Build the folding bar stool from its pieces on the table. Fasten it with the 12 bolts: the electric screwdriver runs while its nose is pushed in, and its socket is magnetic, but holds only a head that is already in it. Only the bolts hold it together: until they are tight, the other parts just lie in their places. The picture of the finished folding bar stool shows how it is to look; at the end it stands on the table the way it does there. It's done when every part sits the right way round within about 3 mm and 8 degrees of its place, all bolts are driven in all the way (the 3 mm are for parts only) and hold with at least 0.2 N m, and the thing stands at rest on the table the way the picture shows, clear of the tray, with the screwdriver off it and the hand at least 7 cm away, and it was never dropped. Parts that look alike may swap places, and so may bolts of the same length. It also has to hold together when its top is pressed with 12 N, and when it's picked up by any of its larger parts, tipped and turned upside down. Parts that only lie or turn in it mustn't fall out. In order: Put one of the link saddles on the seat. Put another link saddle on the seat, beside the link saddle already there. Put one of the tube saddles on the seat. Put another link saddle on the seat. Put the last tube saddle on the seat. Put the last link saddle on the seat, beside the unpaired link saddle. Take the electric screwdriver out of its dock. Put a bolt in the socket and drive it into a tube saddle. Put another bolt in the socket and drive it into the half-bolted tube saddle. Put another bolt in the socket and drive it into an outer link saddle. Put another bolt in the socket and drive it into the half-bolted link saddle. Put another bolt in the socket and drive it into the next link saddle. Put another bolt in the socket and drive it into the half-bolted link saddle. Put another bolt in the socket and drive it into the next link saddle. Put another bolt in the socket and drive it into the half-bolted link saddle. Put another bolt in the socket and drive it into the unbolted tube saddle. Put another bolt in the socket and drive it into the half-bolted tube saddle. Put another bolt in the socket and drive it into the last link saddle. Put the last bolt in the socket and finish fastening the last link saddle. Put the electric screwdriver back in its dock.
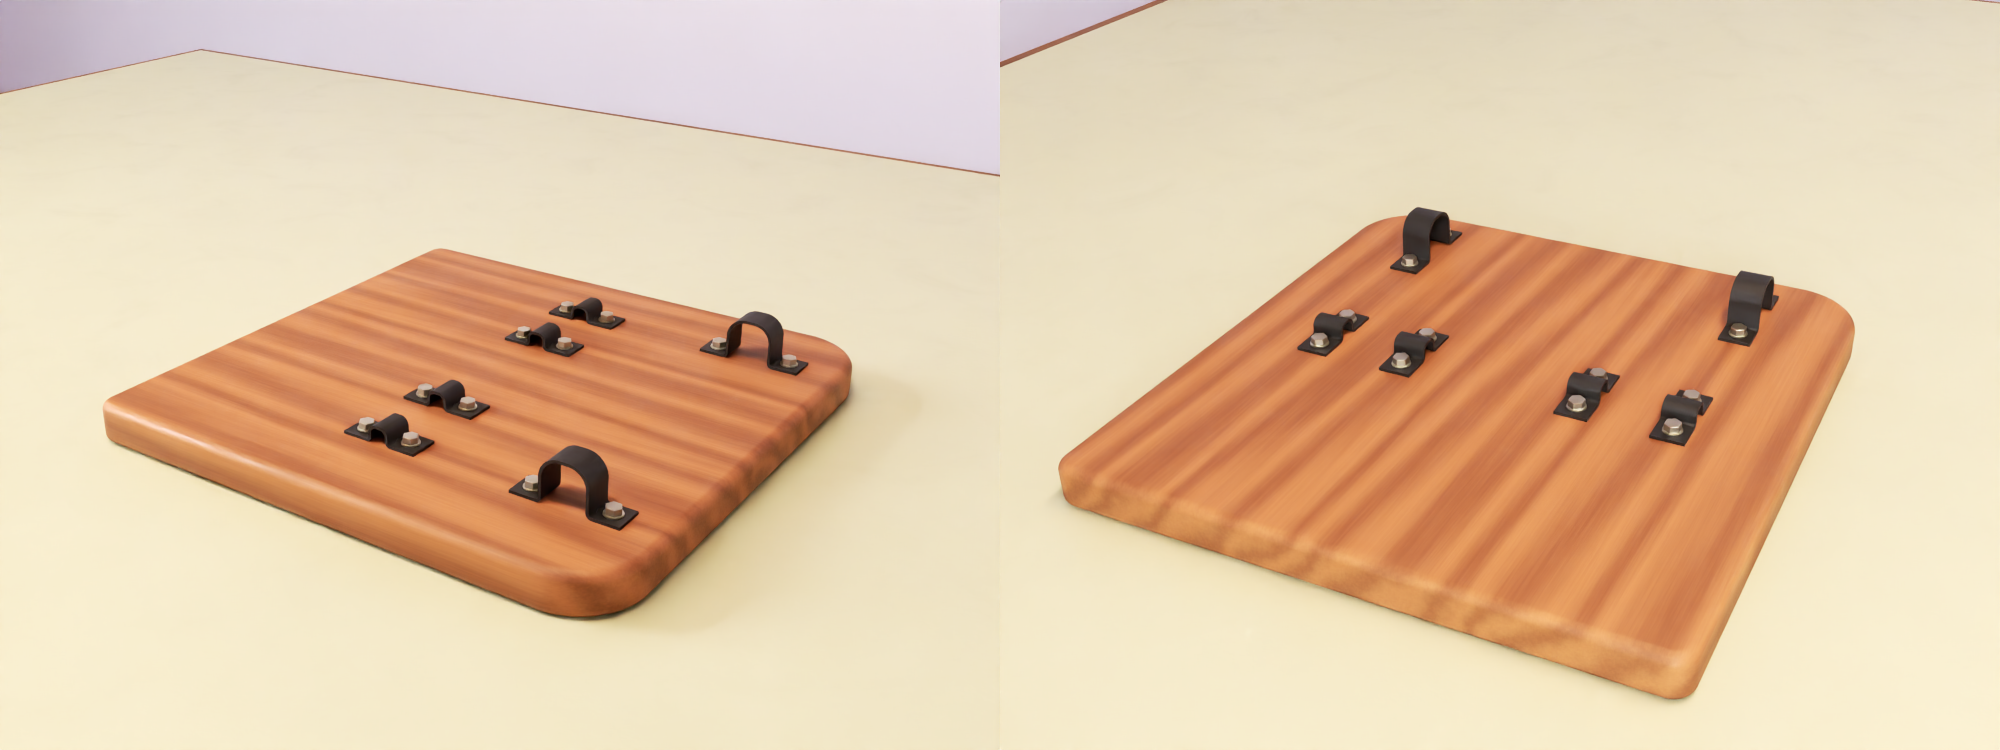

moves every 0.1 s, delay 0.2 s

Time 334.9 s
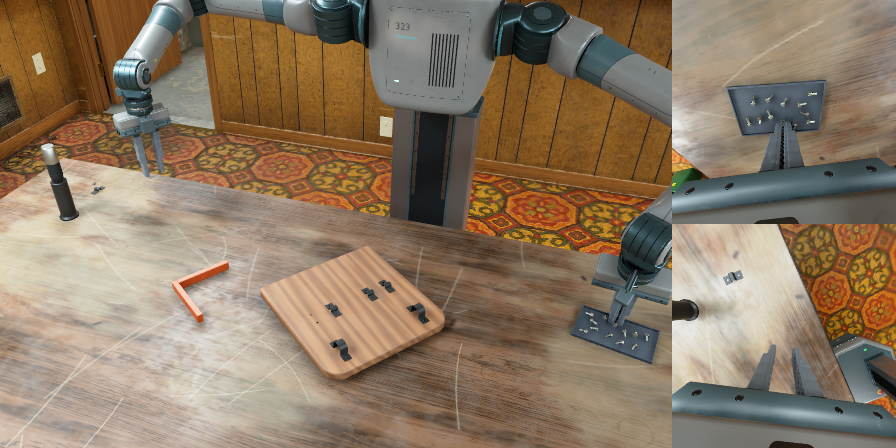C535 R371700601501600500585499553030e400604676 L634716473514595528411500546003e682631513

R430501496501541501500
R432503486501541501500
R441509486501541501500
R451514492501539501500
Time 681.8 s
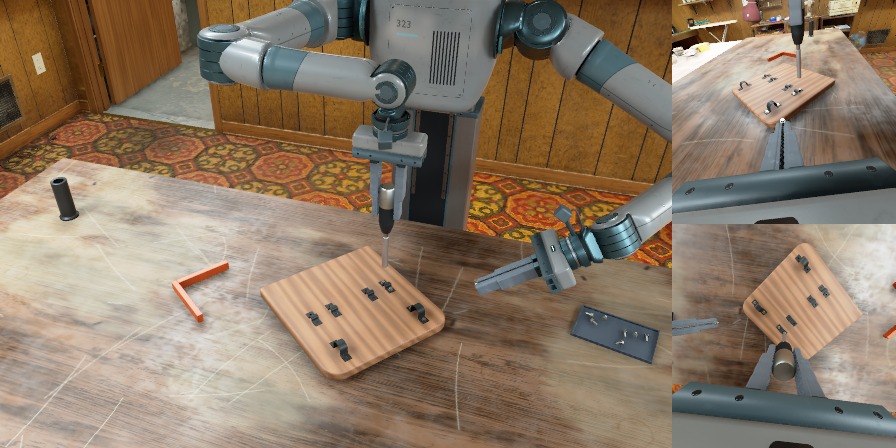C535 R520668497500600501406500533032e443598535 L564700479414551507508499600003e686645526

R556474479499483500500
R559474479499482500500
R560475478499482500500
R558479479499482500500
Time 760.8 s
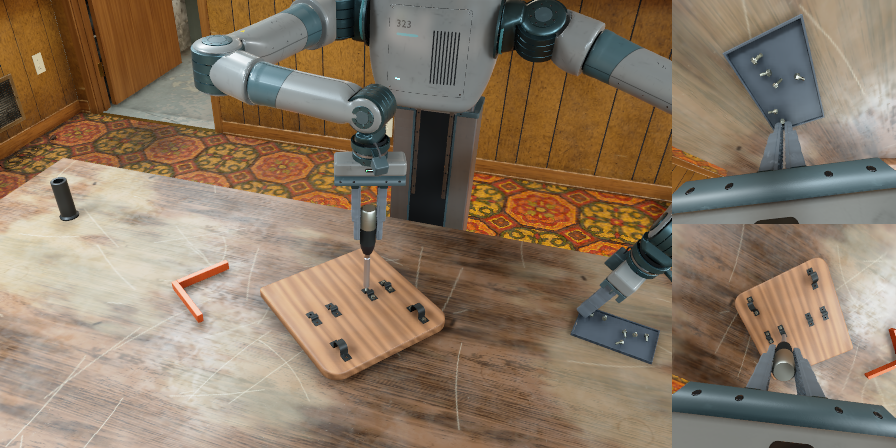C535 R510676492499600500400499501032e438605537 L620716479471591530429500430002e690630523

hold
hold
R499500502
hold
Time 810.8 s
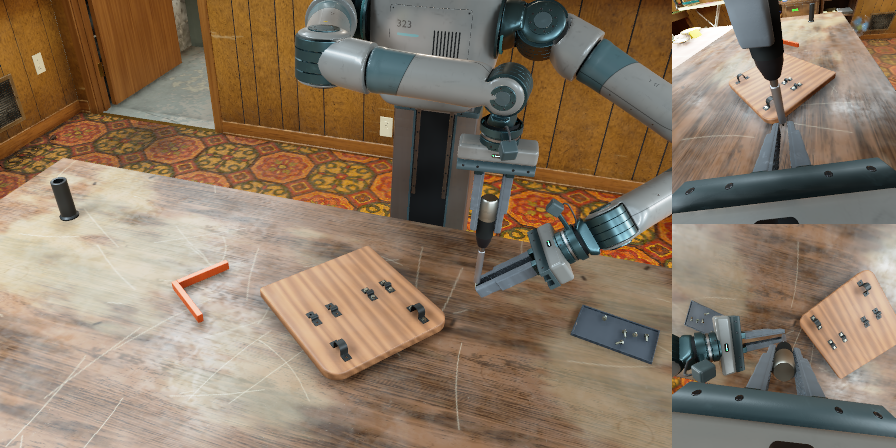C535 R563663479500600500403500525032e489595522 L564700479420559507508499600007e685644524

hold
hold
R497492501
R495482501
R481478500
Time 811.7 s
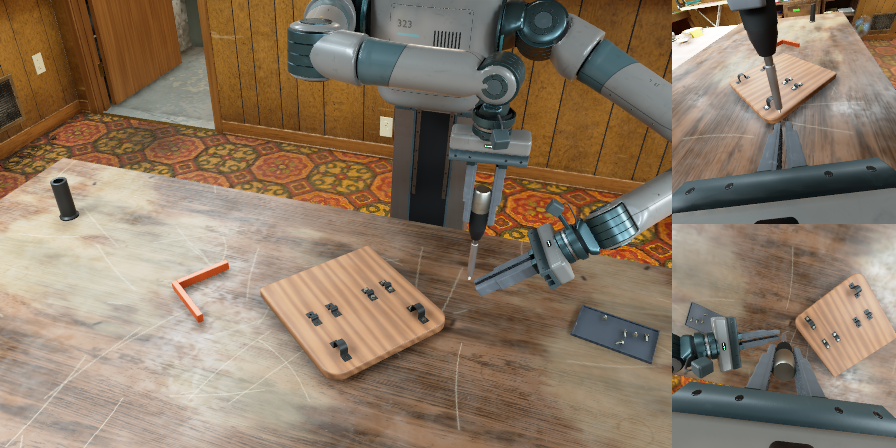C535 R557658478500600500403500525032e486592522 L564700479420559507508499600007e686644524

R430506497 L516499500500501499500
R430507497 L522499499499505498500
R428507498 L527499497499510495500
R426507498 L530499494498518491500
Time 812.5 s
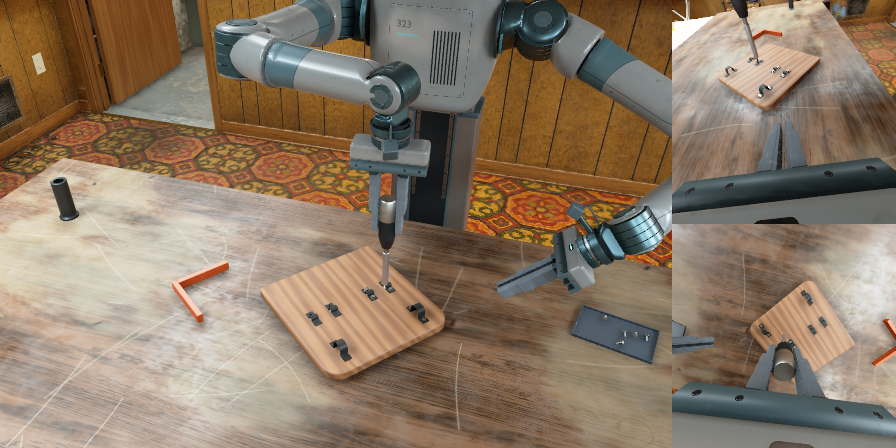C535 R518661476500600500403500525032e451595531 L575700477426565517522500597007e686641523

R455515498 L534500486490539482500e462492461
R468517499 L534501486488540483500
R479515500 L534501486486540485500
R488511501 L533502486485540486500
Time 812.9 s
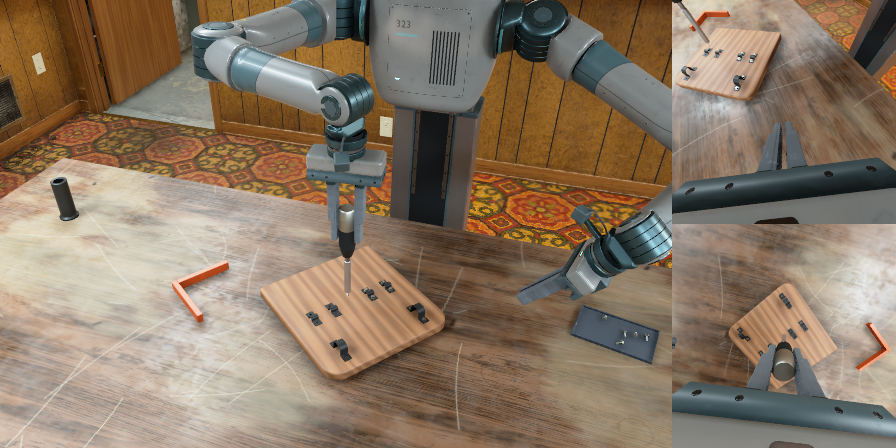C535 R499665475500600500403500525032e440598537 L585701473449578536558500582007e676640513

R495506501 L532502485483540487500
L530502485482540489500
L529502485481540491500
L529502486481539493500
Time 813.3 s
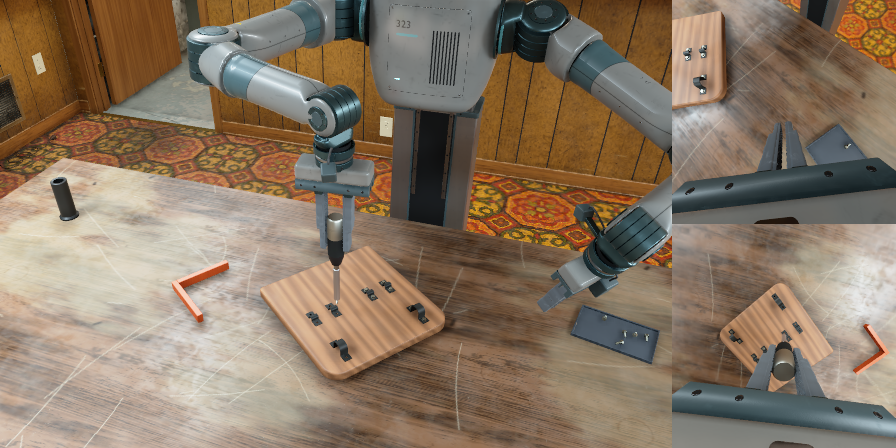C535 R494670475500600500403500525032e437600538 L595702468476589539585500552007e669637505

L529502487480539495500
L529501488480539498500
L529501489480539500500e524488515
L529502490481539502500
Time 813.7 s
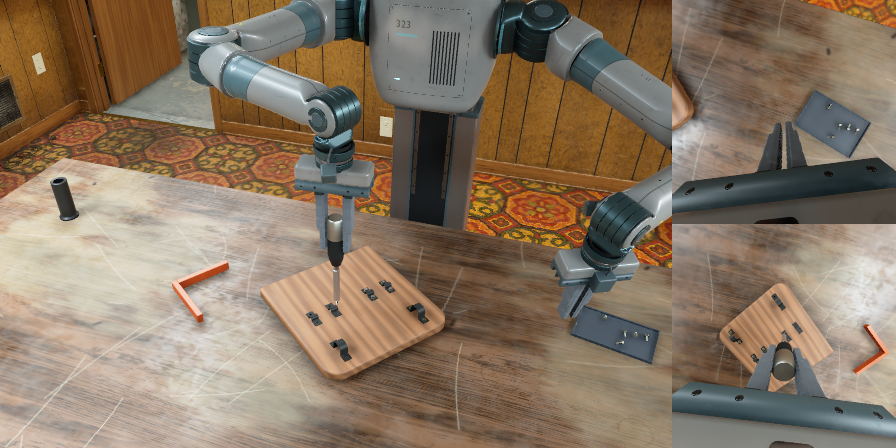C535 R494670475500600500403500525032e437600538 L605703463498597523600500508007e669634504

L529502490481539504500
L528504491481539506500
L527505492482539508500
L524507494483539510500
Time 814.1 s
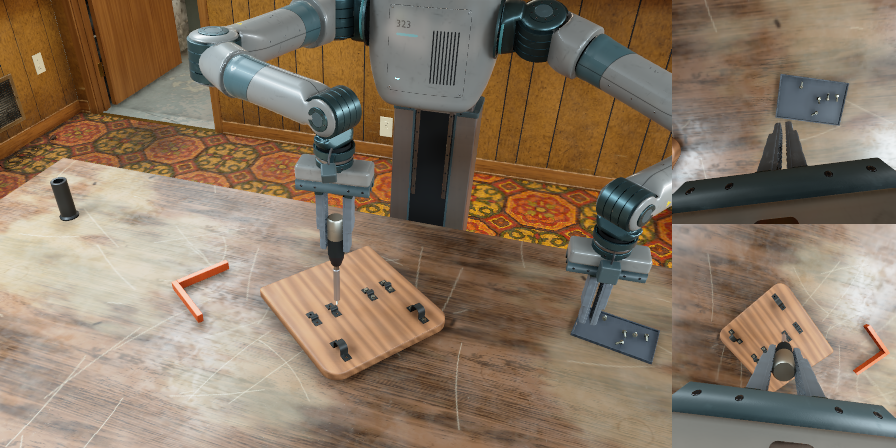C535 R494670475500600500403500525032e437600538 L613704459501600503595500468007e678631510

L520508495484540511500
L517509497485540513500
L514509498486539515500
L512508499488538516500
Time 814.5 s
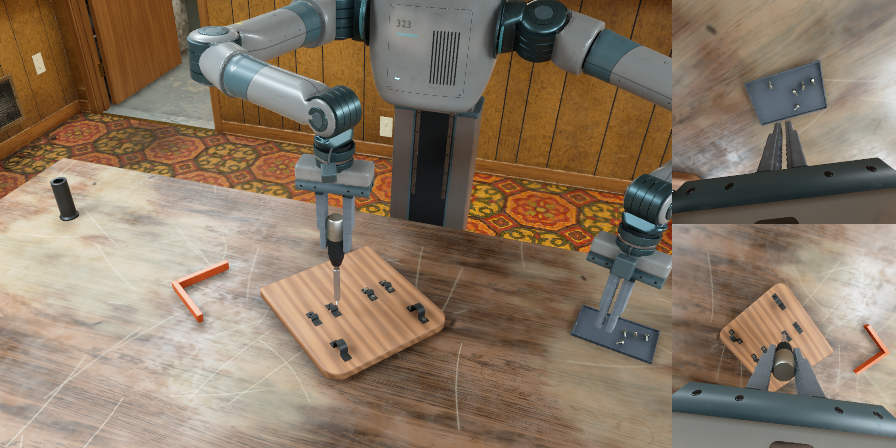C535 R494670475500600500403500525032e437600538 L621707457488599488574501432007e690627521

L510508500489538517500
L508506500491535517500
L507506500493532515500
L505504500495525512500
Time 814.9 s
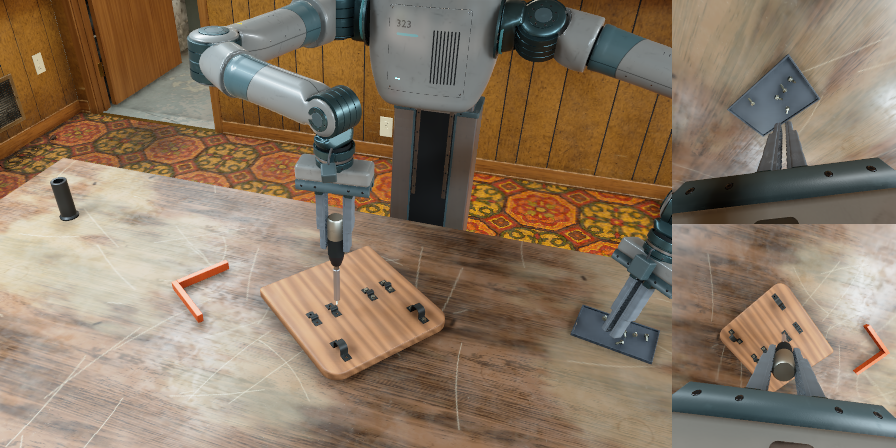C535 R494670475500600500403500525032e437600538 L624710457466593487541502409007e697623530

L503503500496517508500
L502501500498509505500
R499498502
L500500501
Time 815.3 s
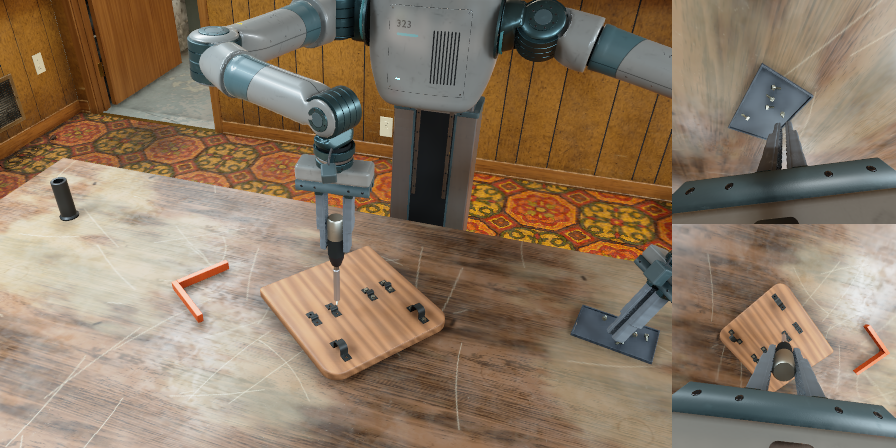C535 R494670475500600500403500525032e437600538 L626711456452587493516500401007e698624532

hold
hold
hold
hold
hold
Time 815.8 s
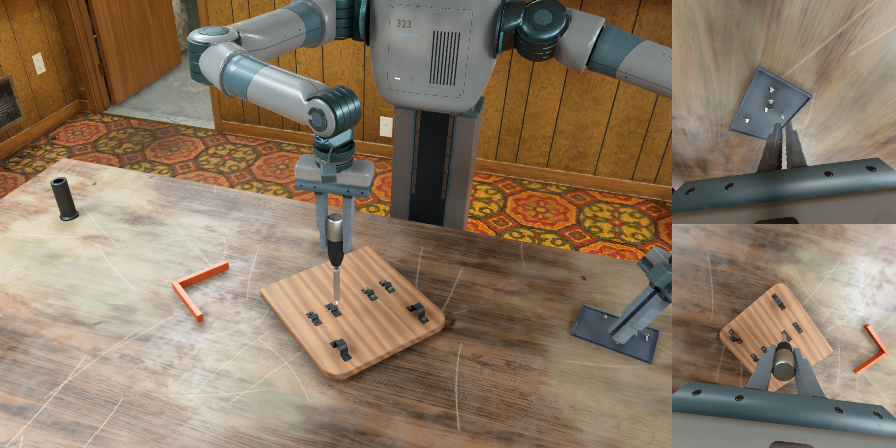C535 R494670475500600500403500525032e437600539 L626712456450587493514500401007e698625532

hold
hold
hold
hold
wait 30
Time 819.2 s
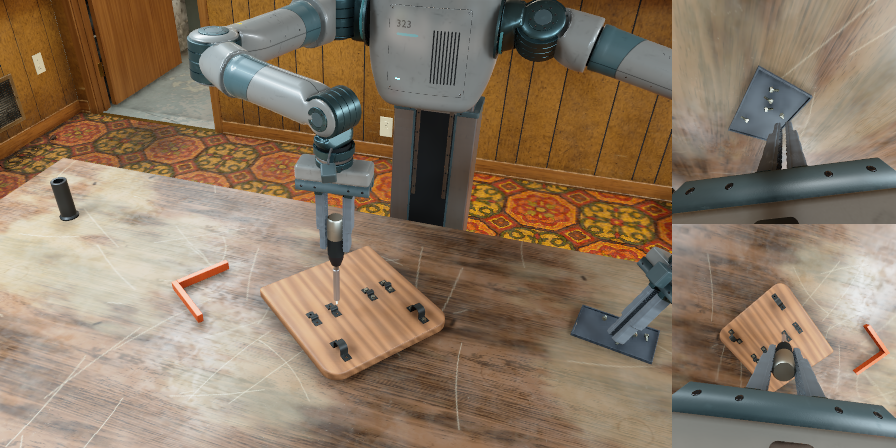C535 R494670475500600500403500525032e437600539 L626712456451587493514500401007e698625532

hold
hold
hold
hold
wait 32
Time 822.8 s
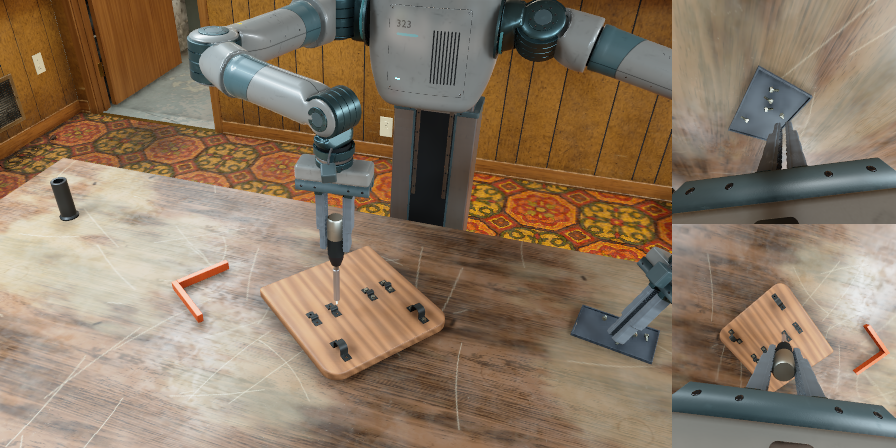C535 R494670475500600500403500525032e437600539 L626712456451587493514500401007e698625532

hold
hold
hold
hold
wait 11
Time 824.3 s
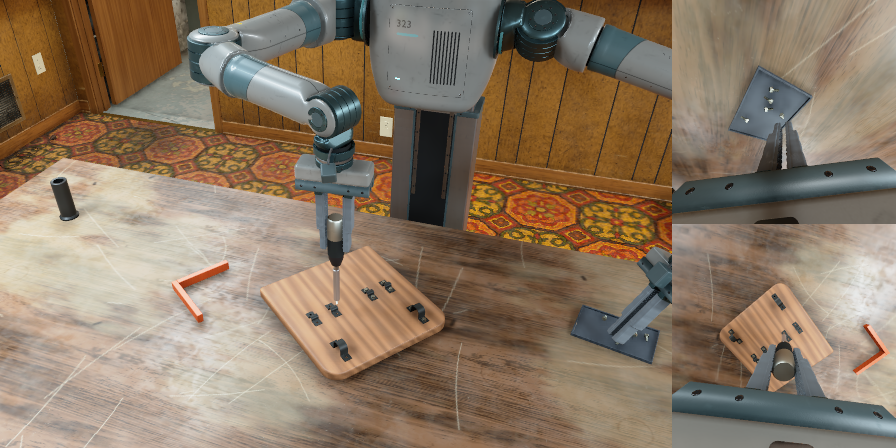C535 R494670475500600500403500525032e437600539 L626712456451587493514500401007e698625532

hold
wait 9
R500502501 L500500502
R500507501 L500503502
R500512501 L500506502
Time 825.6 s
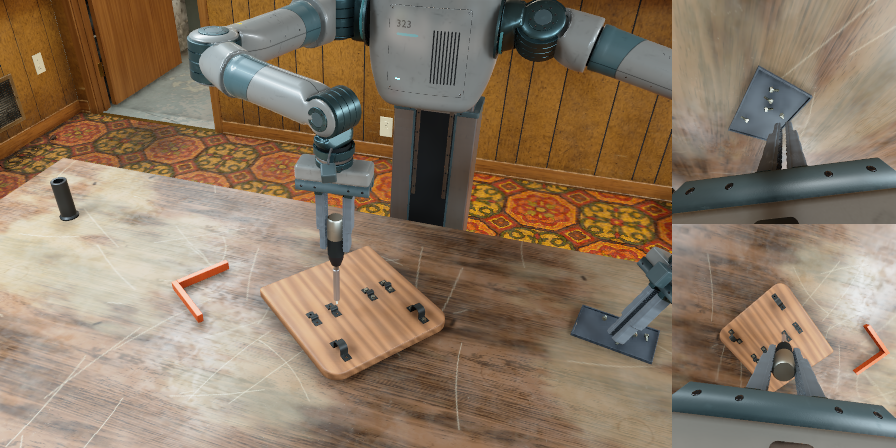C535 R494670475500600500403500525032e437600539 L626712456451587493514500401007e698625532

R500514501 L499507502
R500512501 L499507502
R500510502 L499505502
R500507502 L500503502
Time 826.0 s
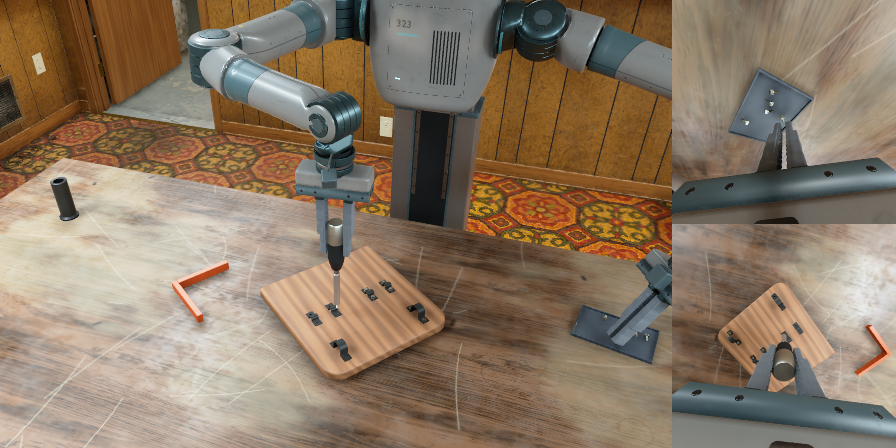C535 R494673475500600500403500525032e437602538 L626714456450587493514501401007e698625532

R499504502
hold
R499500501
R499500501 L500499501500500500493
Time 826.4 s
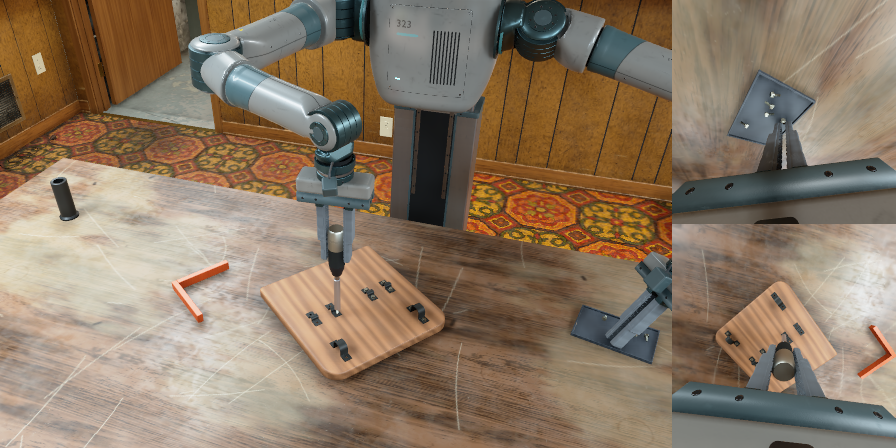C535 R494676475500600500403500525032e437604538 L626715457450587493514500401007e698626532

hold
hold
hold
R500499502
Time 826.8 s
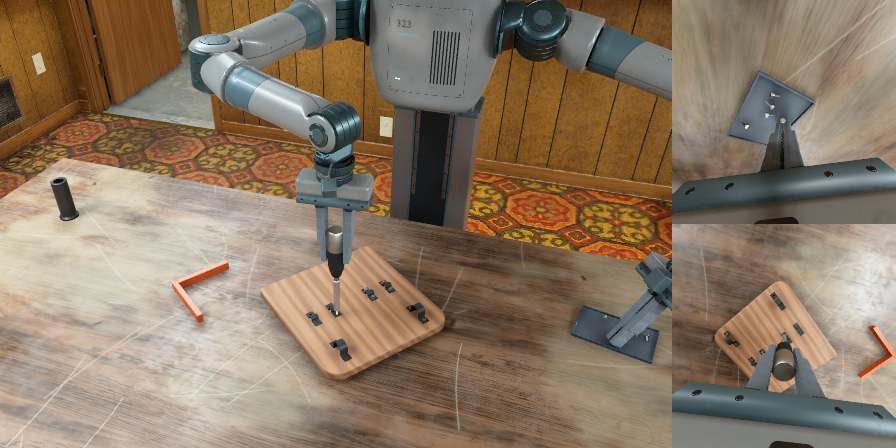C535 R494677475500600500403500525032e437604538 L626715457450587494514501401002e698626532

hold
hold
R499499501
hold
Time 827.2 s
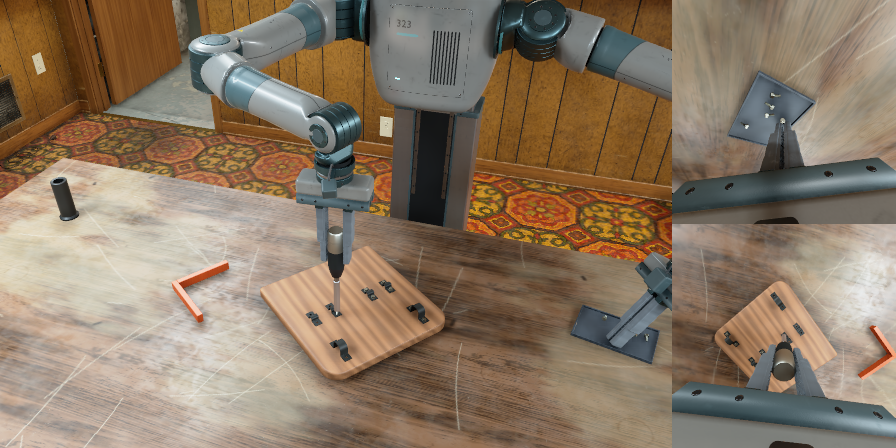C535 R494677475500600500403500525032e437604538 L626715457450587494514501401003e698626532

hold
hold
hold
hold
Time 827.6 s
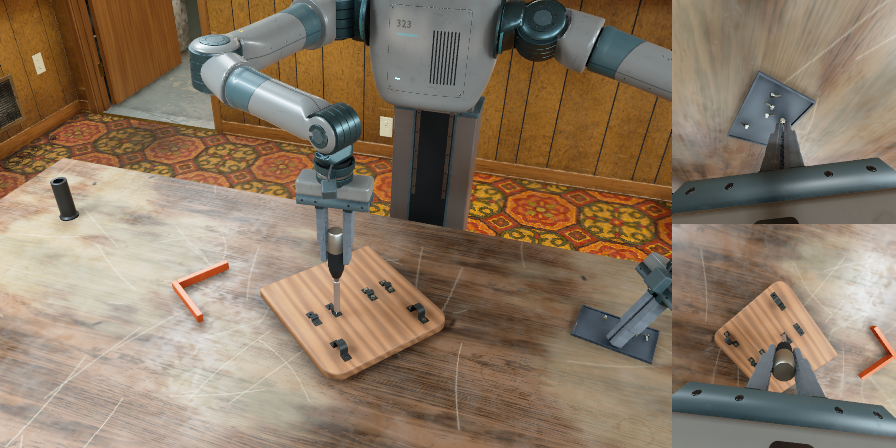C535 R494677475500600500403500525032e437605538 L626715457450587494514501401003e698626532

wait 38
R499498502
hold
hold
R499499502
hold
R499500502
R499500501
R499500501
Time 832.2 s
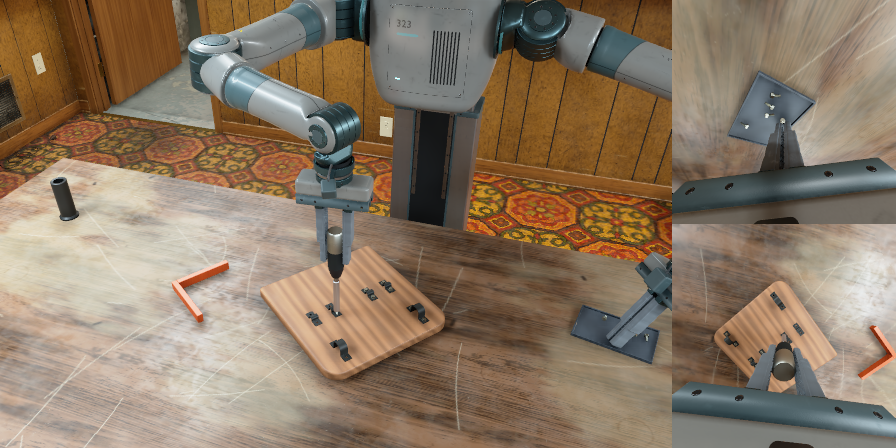C535 R494677475500600500403500525032e437605538 L626715457450587494514501401003e698626532

R499500501
R500500501
R500500501
hold
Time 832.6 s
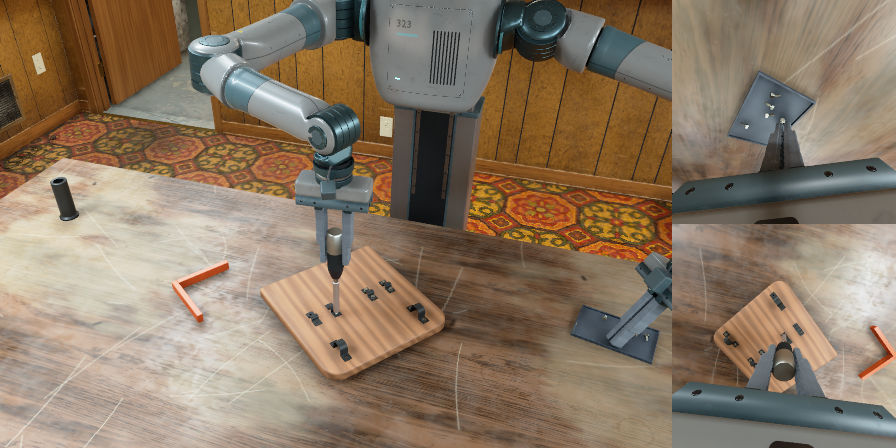C535 R494678475500600500403500525032e437605538 L626715457450587494514501401003e698626532

hold
hold
hold
hold
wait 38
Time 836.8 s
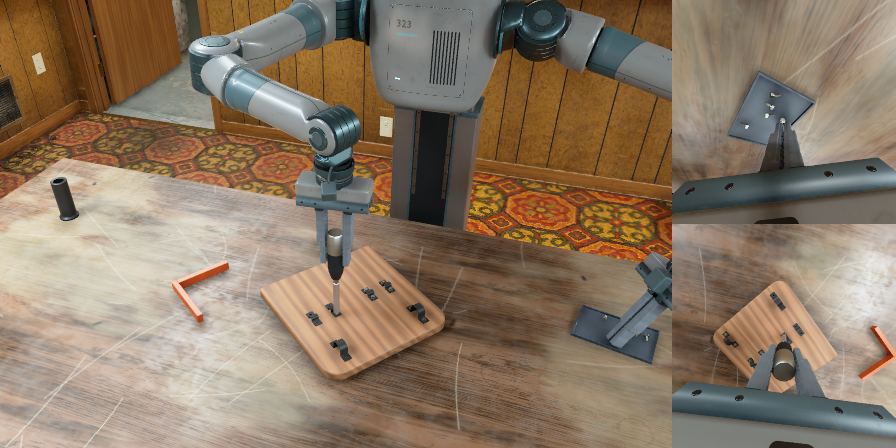C535 R494678475500600500403500525032e437605538 L626715457450587494514501401003e698626532

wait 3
R500500501 L499496501
R500501501 L499492502
R500503501 L499486502
R500504502 L500480502
R500505502 L497475502500496498500
R499505501 L492471502501490495500
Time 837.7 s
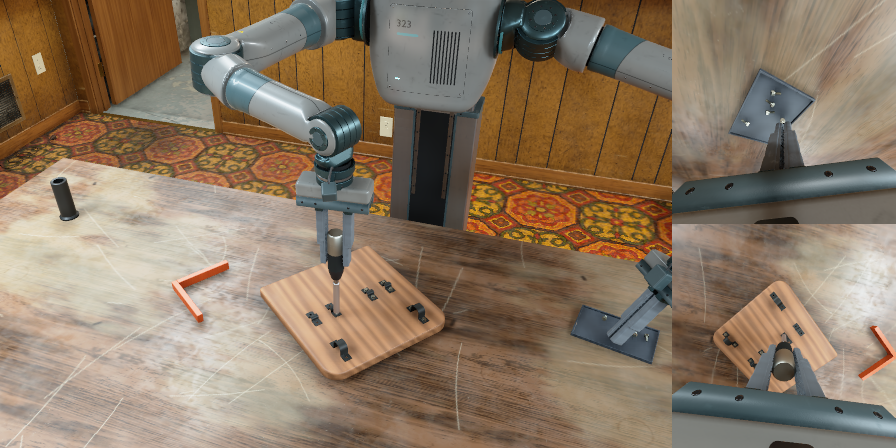C535 R494678475500600500403500525032e437605538 L626713457451587493514500401003e698625532

L486472504502482491500
R499504501 L480476505504475489500
L475481506505469487500e491498486
R500505502 L471487506507465486500
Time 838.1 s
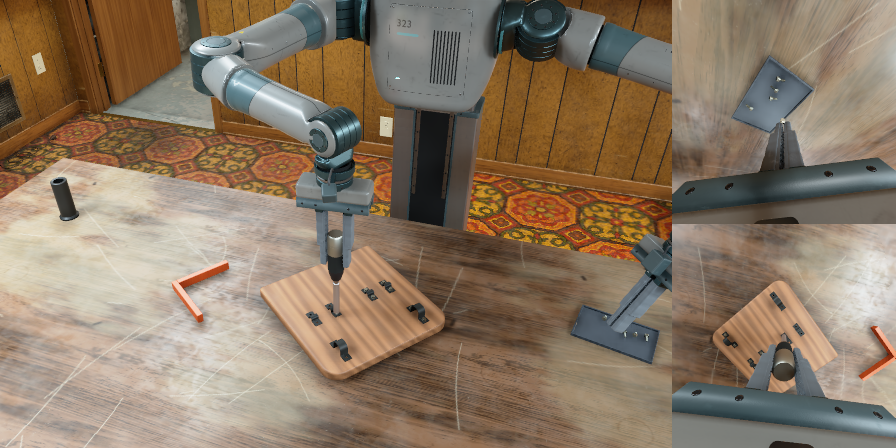C535 R494679475500600500403500525032e437606538 L624706458456589489525501403003e699622533

L468491506509461485500
R499506502 L467494507511459485500
R499506501 L466495508512458485500
R499506501 L466496510514458486500e453521451
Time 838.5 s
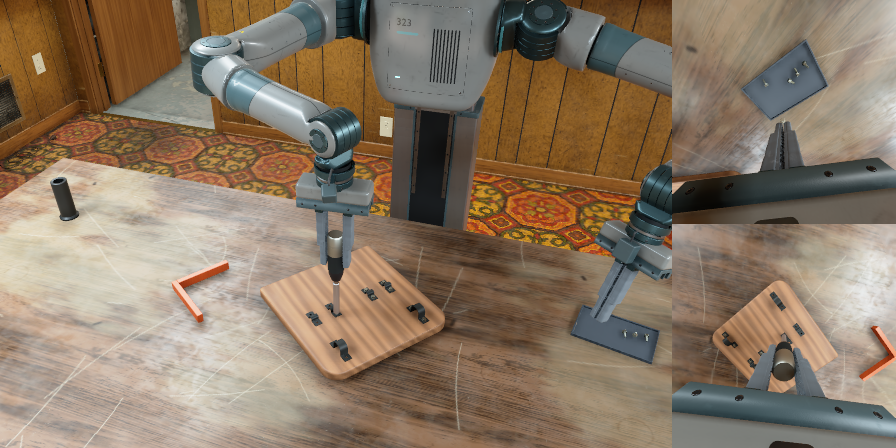C535 R494679475500600500403500525032e437606538 L617702459472595484553501415003e696622528

R499506502 L466496511515458488500
L466497512517458490500
L466496513518458492500
L466497515519458494500
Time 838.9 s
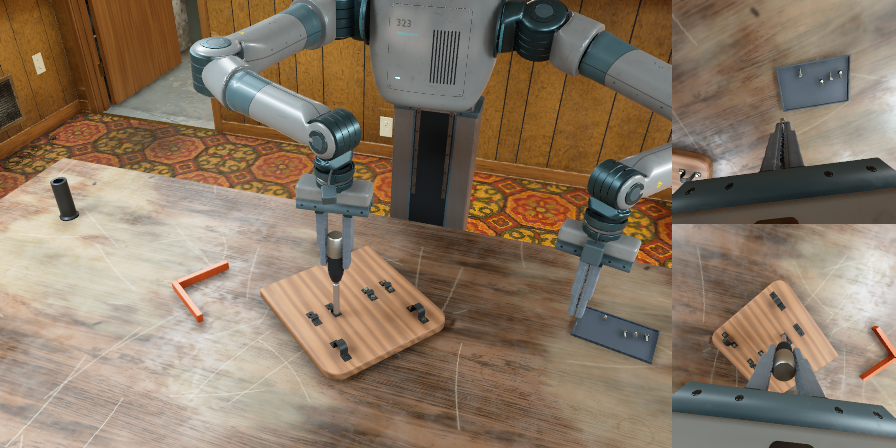C535 R494680475500600500403500525032e437606538 L606701462494600492587501450003e683629515

L467496515519458496500
L467497516520458498500
L467497516520458500500
L466497517519458503500
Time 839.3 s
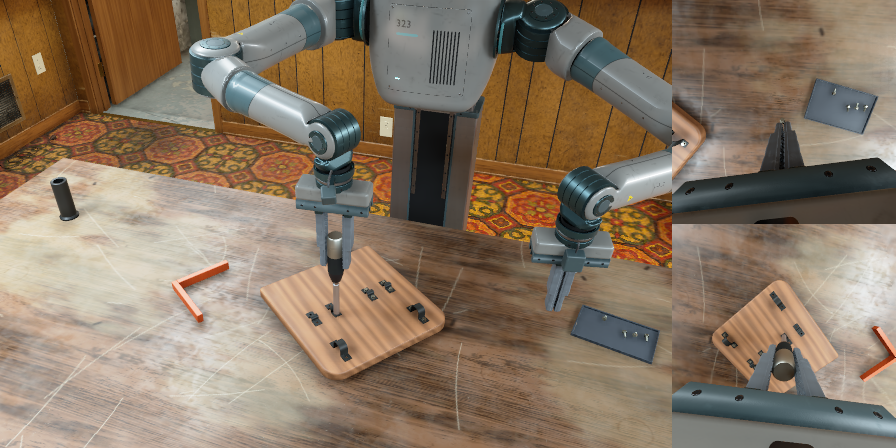C535 R494680475500600500403500525032e437606538 L596701466501599511600500492003e670634505

L465497518519459505500
L465497518518459507500e497511502
L464497517517458509500
L465497515516458511500
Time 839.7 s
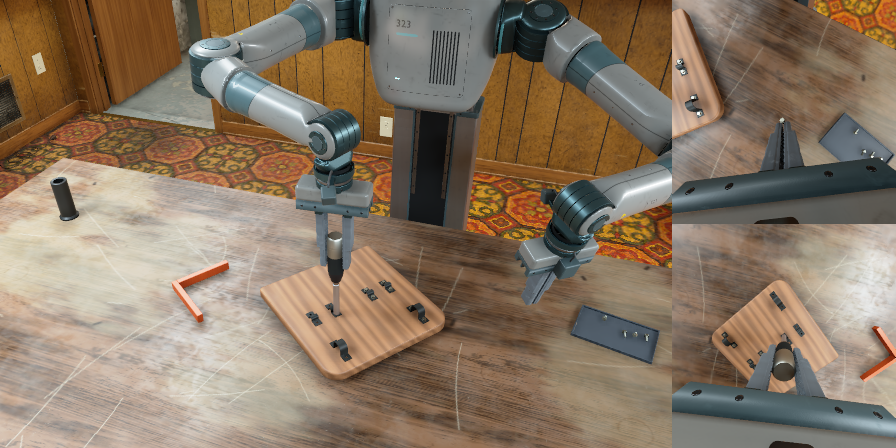C535 R494680475500600500403500525032e437606538 L586700471490595529594500535003e663637501

L467497514515458513500
L469498512513458515500
L471498510512458516500
L474499508510458518500
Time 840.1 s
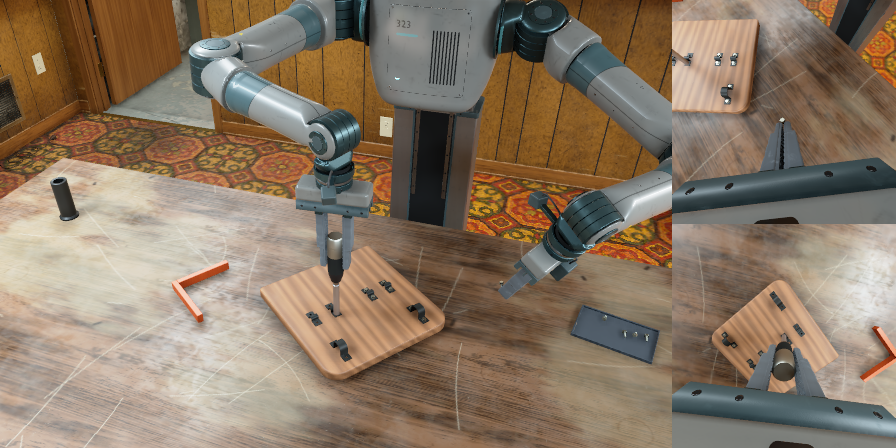C535 R494680475500600500403500524032e437606538 L576700476466588534570499571003e665641504

L477499506508459518500
L481499504506462518500
L484499503504468515500
L488499503502477511500
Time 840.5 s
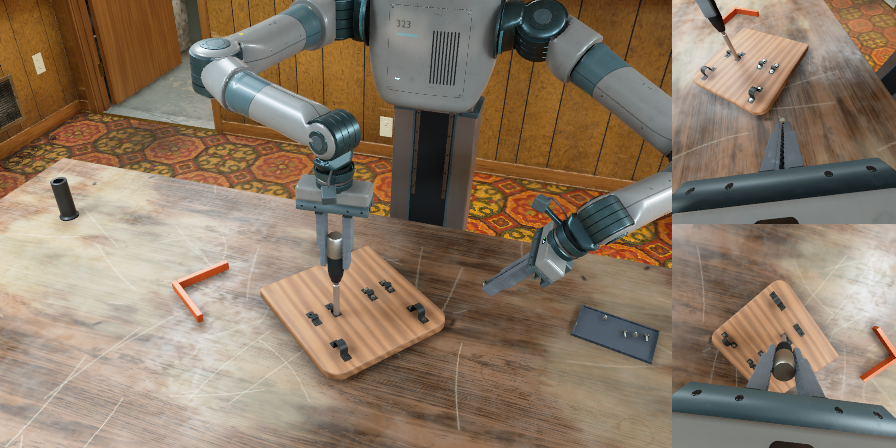C535 R494680475500600500403500525032e437606538 L568700478439576522534499594003e675645513

L492499502500486507500
L495499502
hold
L498499501500499501500
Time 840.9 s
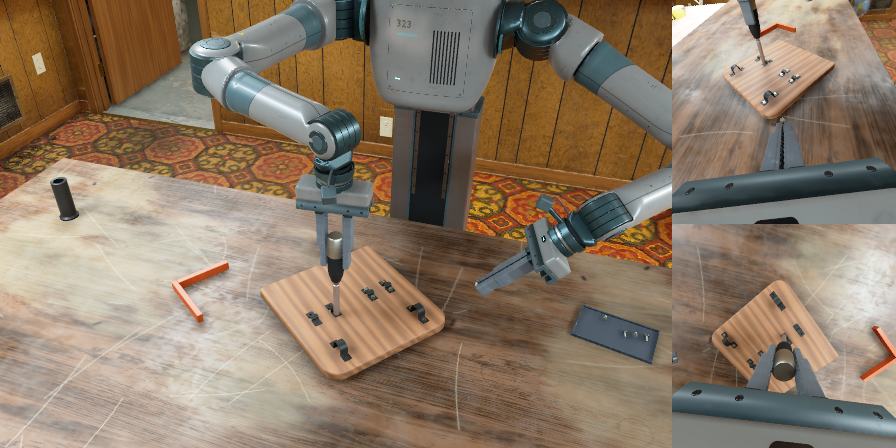C535 R494680475500600500403500525032e437606538 L564700479427568508510499600003e683646522

hold
hold
hold
hold
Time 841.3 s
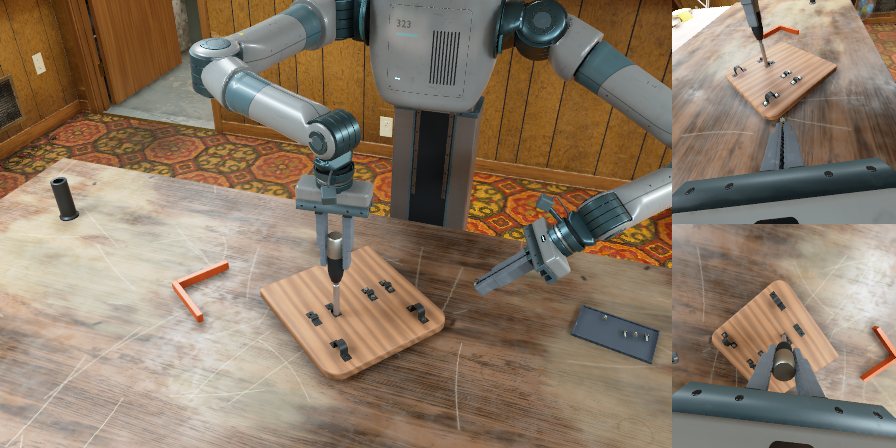C535 R494680475500600500403500525032e437606538 L564700479426567507508499600003e683646523

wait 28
R500503501
R500499501
R500495501
R500487501
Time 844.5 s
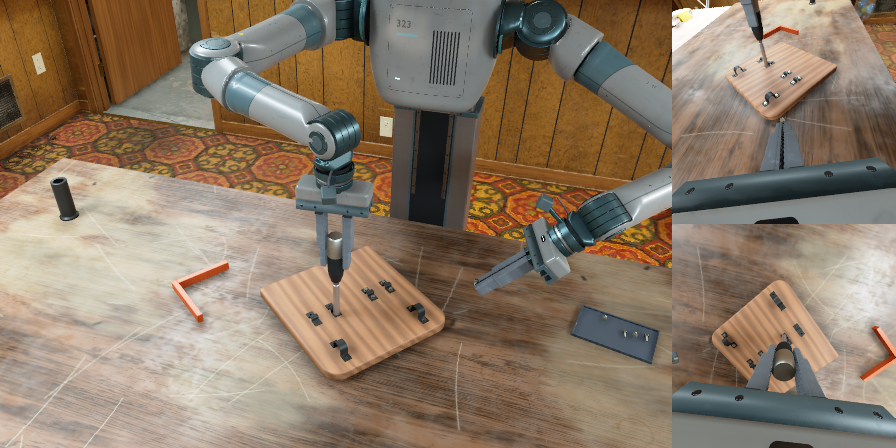C535 R494680475500600500403500525032e437606538 L564700479426567507508499600003e683646523

R500480502 L500499501
R500471502
R501467502
R500471502
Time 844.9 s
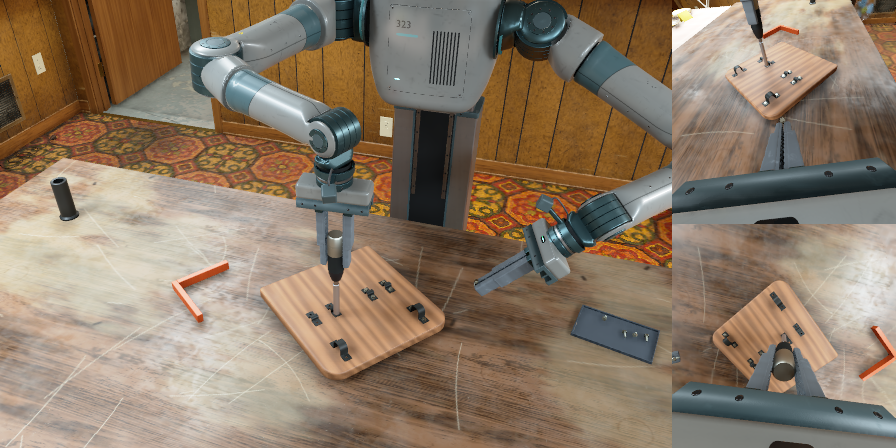C535 R494679475500600500403500525032e437605538 L564700479426567507508499600003e683646523

R500477502
hold
R499491501
hold
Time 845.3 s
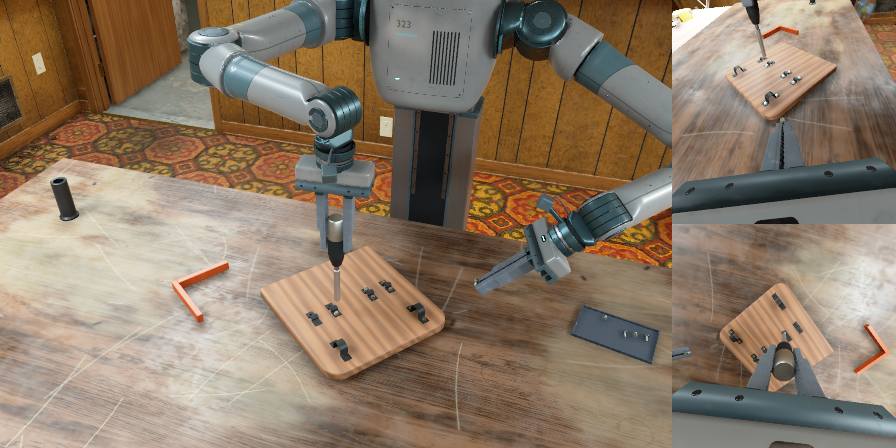C535 R494670475500600500403500525032e437601538 L564700479426567507508499600003e684646523

hold
hold
hold
hold
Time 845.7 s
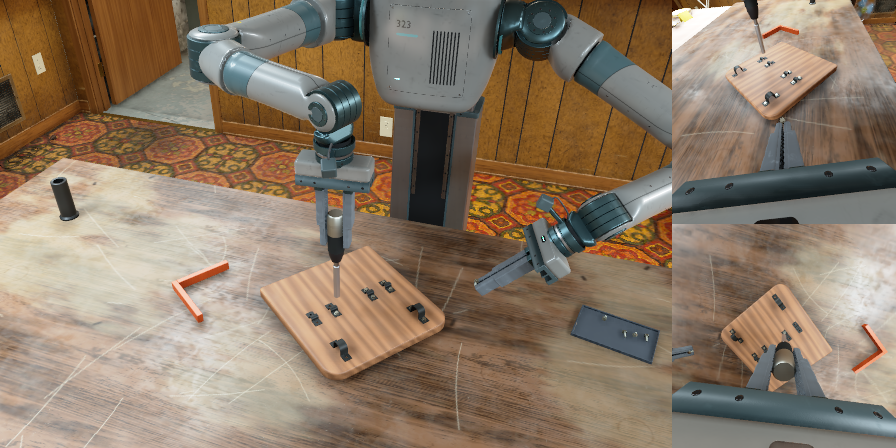C535 R494668475500600500403500525032e437600538 L564700479426567507508499600003e684646523

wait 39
R503498502
R513495503
R527492504
R544488505500499500500
R557485506
R567483506
